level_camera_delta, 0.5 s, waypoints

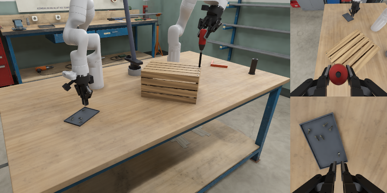R -299 476 924, 0 100 0, -73 0 68, 11. L 308 186 1127, -45 83 -31, -56 1 83, 37. Camera 534, 0 44 90, 100 0 0

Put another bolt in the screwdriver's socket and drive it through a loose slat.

R500500500 L500507500500500501490
